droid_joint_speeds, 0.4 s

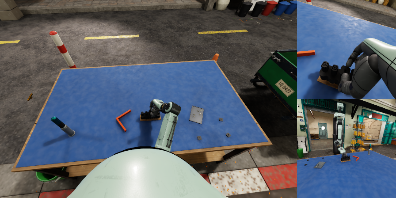R joints 24 9 96 32 -78 -14, 601 -74 80, -2 40 -91, 100 -2 -3, 11, tips 22 34 129, 24 75 130, 8 54 77, -14 51 68. Torso joints 677. Base. Camera 105 -7 890, 61 -6 -79, -10 -100 0

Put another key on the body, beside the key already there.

[0.00, 0.00, 0.00, 0.00, 0.00, 0.00, 0.93, 0.002, -0.002, 0.002, -0.002, 0.007, 0.003, 0.000, 0.000, 0.000, 0.000, 0.000, 0.000, 0.000, 0.000, 0.000, 0.000]
